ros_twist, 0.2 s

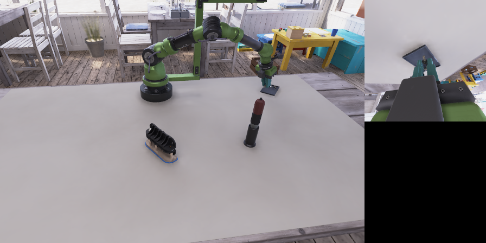R 35 595 45, -19 34 -92, -87 -49 0, 13. Camera 1067 -12 604, -80 11 -60, 13 99 1

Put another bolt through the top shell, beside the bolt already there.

twist: {linear: {x: 0.087, y: -0.142, z: 0.001}, angular: {x: 0.01, y: -0.01, z: 0.46}}
gripper: {position: 0.000}
